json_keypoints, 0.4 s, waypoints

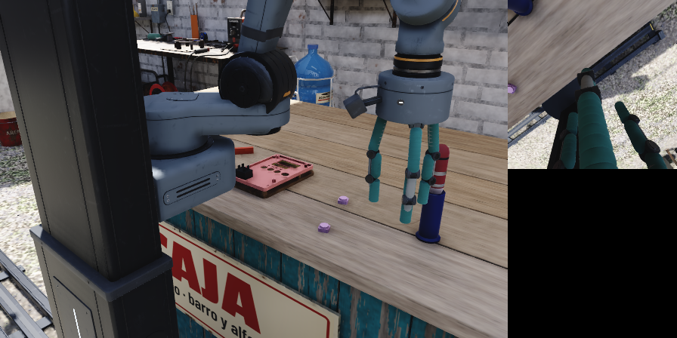R 236 -350 930, 0 0 -100, 9 -100 0, 72. Base. Camera -362 -597 1242, 67 63 -38, 68 -73 -2
{"arm": {"points": [236.4, -349.6, 1050.0, 232.5, -304.4, 929.8, 240.3, -395.8, 930.2]}, "base": [0.0, 0.0, 0.000]}

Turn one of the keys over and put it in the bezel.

{"arm": {"points": [292.9, -222.8, 983.4, 285.8, -193.1, 863.3, 300.4, -253.3, 863.5]}}
